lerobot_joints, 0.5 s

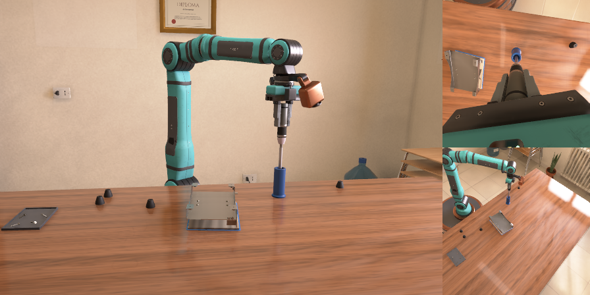R joints -8 -6 101 0 85 15, 588 73 253, 0 0 -100, 12 99 0, 30. Base. Camera 1427 -802 418, -78 58 -21, 59 80 2
{"j1.pos": -7.8, "j2.pos": -6.4, "j3.pos": 100.8, "j4.pos": 0.3, "j5.pos": 85.3, "j6.pos": 14.8, "grip.pos": 27, "forward.pos": 0.0, "left.pos": 0.0, "turn_left.pos": 0.0}

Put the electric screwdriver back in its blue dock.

{"j1.pos": -7.8, "j2.pos": -5.9, "j3.pos": 107.9, "j4.pos": 0.4, "j5.pos": 77.7, "j6.pos": 14.8, "grip.pos": 0, "forward.pos": 0.0, "left.pos": 0.2, "turn_left.pos": 0.0}
